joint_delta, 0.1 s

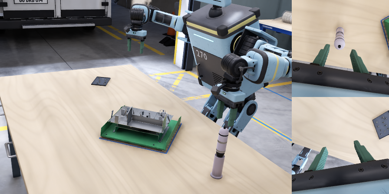R joints 126 73 -91 127 -80 96 18, 381 -331 1032, 1 0 -100, 60 -80 0, 69. L joints 136 80 -108 90 94 -95 9, 439 555 1012, -1 0 -100, -2 -100 0, 54. Torso joints 437. Base. Camera 1234 1381 1546, -44 -81 -39, -89 46 6

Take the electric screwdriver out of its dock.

L497503499499497505505500
